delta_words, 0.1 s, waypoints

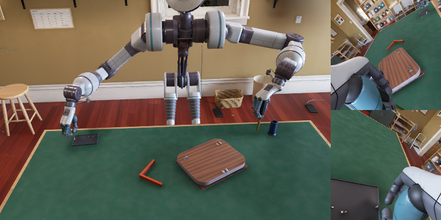R -589 1001 1335, 0 100 0, -33 0 -95, 1, tips 24 43 133, 27 74 136, 9 55 93. L 487 815 1240, -2 99 -11, 83 8 55, 19, tips 28 -39 153, 34 -77 154, 8 -81 155. Base. Camera 1795, -1 53 85, 100 3 0

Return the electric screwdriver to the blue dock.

R down 1 tipaway 0 open 1t500501500i500500500m500500500 L right 9 up 2 away 9 tipaway 0 close 15t496476491i498510497m500515494 B500500500
